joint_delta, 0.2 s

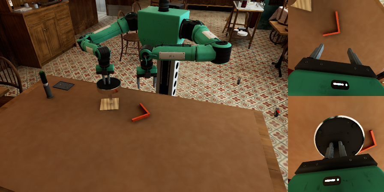R joints 66 40 -70 108 -106 99 30, 547 -171 192, 0 0 -100, -56 83 0, 18. L joints 93 37 -95 109 91 -86 -71, 540 127 252, 0 0 -100, -60 80 0, 82. Torso joints 669. Base. Camera 1378 573 864, -71 -39 -59, -48 88 0

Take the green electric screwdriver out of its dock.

B500500500
